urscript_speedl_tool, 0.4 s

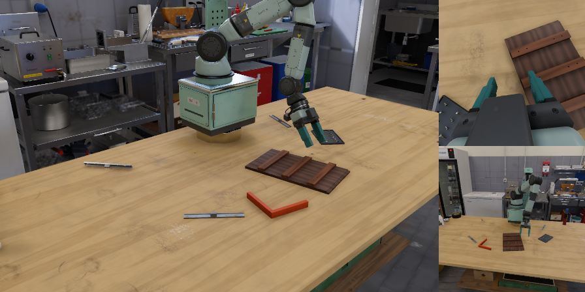R 350 574 1376, 38 79 -49, -74 -6 -68, 70. Camera 647, 0 40 92, 100 0 0

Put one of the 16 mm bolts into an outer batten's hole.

speedl(in_tool([-0.034, -0.010, 0.027, 0.01, 0.06, 0.17]), a=5)
rq_move(66)
